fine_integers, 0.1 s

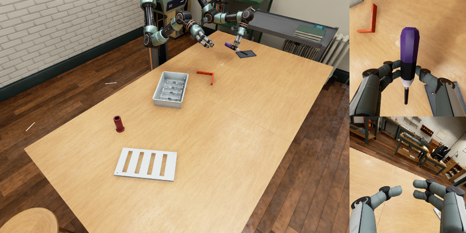R 701 -399 364, 92 -14 -36, 6 -87 49, 20, tips 0 -19 129, 12 18 131, -12 18 131. L 595 150 106, -1 -49 -87, -48 76 -43, 24, tips 0 22 145, 12 -20 147, -12 -20 146. Base. Camera 1208 -1288 877, -45 52 -72, 76 65 -1
70115,-39904,36403,22654,4578,14897,1952,0,-1908,12902,1151,1757,13078,-1152,1751,13080,59499,14970,10588,7205,-28177,7393,2430,0,2155,14534,1152,-1978,14652,-1151,-1992,14620,0,0,0

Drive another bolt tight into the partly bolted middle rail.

70093,-39873,36430,22661,4573,14909,1947,0,-1842,12901,1151,1725,13073,-1152,1721,13075,59485,15011,10674,7204,-28191,7374,971,0,-135,13542,1151,-2,13859,-1151,-379,14083,103,-5401,-1
